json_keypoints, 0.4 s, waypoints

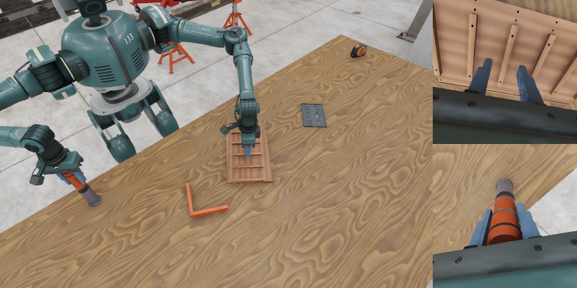R 337 -331 150, 0 0 -100, -57 -82 0, 36. L 557 230 55, 0 0 -100, -78 63 0, 40. Base. Camera 1018 -215 851, -54 36 -76, 62 78 -7
{"right": {"points": [338.0, -330.7, 269.7, 353.7, -307.8, 149.6, 321.2, -354.0, 149.8]}, "left": {"points": [557.1, 229.7, 175.2, 533.6, 249.3, 55.3, 580.5, 211.3, 55.1]}, "base": [0.0, 0.0, 0.000]}

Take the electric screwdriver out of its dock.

{"right": {"points": [338.3, -329.7, 272.7, 343.8, -321.3, 152.7, 332.3, -337.7, 152.7]}, "left": {"points": [557.3, 230.1, 174.9, 533.8, 249.5, 55.0, 580.7, 211.6, 54.8]}, "base": [0.0, 0.1, 0.000]}
